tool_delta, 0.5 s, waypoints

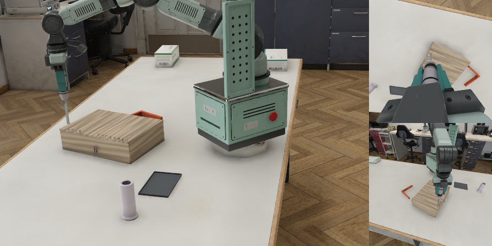R -454 520 1721, 0 100 0, -10 0 99, 32. Camera 772, -2 37 93, 100 5 0

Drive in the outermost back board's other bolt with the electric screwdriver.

R501499477500500500468
